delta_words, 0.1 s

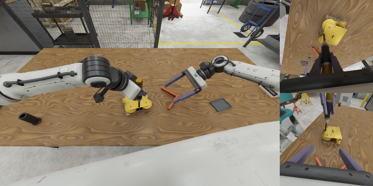R 177 446 327, -75 64 -16, -21 0 98, 110. L 9 369 281, 43 81 39, -67 0 74, 32. Base. Head -12 54. Camera 575, 0 81 59, 100 0 0

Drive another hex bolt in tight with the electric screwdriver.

R right 0 L left 1 up 3 near 1 tipaway 0 close 10
